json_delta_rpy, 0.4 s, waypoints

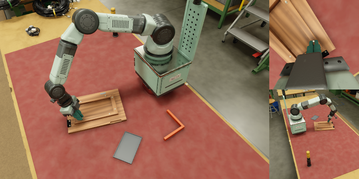R 512 11 812, -23 19 -95, 66 76 0, 6. Camera 552 655 1690, -33 -57 -76, -86 51 -1

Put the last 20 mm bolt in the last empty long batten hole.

{"arm": {"position": {"x": 0.1, "y": -0.1, "z": -2.7}, "grip": 0.00}}
